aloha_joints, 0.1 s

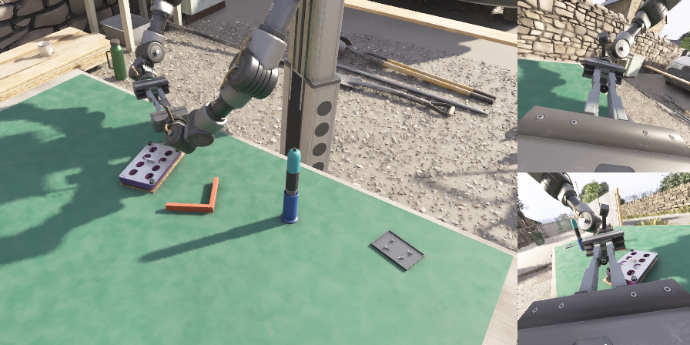R joints 36 19 -95 50 9 59 -138, 440 -11 137, 0 100 0, 100 0 0, 20. L joints 36 19 -95 50 10 58 -138, 440 13 138, 0 -100 0, -100 0 0, 15. Torso joints 946. Base. Camera 740 1324 926, -34 -70 -63, -90 43 2
[0.622, 0.332, -1.662, 0.875, 0.167, 1.019, -2.404, 0.14, 0.621, 0.325, -1.658, 0.865, 0.158, 1.029, -2.414, 0.18, 0.946, 0.000, 0.000, 0.000]

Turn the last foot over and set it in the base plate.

[0.623, 0.330, -1.663, 0.876, 0.166, 1.018, -2.404, 0.10, 0.621, 0.324, -1.658, 0.865, 0.158, 1.028, -2.414, 0.10, 0.946, 0.000, 0.000, 0.000]
